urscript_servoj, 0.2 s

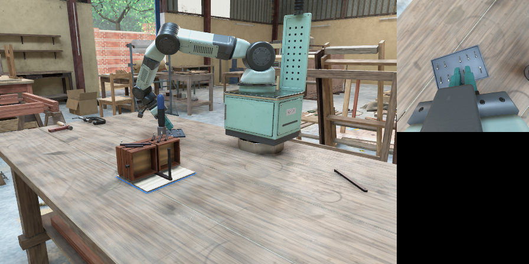R joints 42 74 -35 82 22 66 142, 143 -439 43, -43 38 -82, 67 74 0, 12. Camera 1030 668 389, -68 -69 -26, -71 70 -1
servoj([0.7410, 1.2869, -0.6102, 1.4376, 0.3903, 1.1501, 2.4709])
rq_move(222)

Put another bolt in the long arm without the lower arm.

servoj([0.7377, 1.3742, -0.6219, 1.3031, 0.3290, 1.3005, 2.4945])
